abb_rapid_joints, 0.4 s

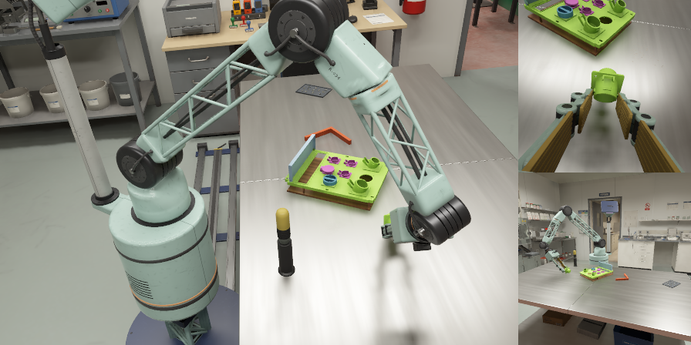R joints 86 46 103 41 64 30, 276 -651 825, 56 39 -73, 57 -82 0, 45. Torso joints 6. Base. Camera -683 -901 1708, 66 49 -57, 54 -84 -9
MoveAbsJ [85.9,46.3,102.6,41.1,63.5,29.9], vmax, fine, tool0;
g_MoveTo 44.8;
Set_torso [6.3];
Set_base [0.0,0.0,0.0];

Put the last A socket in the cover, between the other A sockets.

MoveAbsJ [82.0,41.2,103.8,37.9,59.3,30.1], vmax, fine, tool0;
g_MoveTo 35.8;
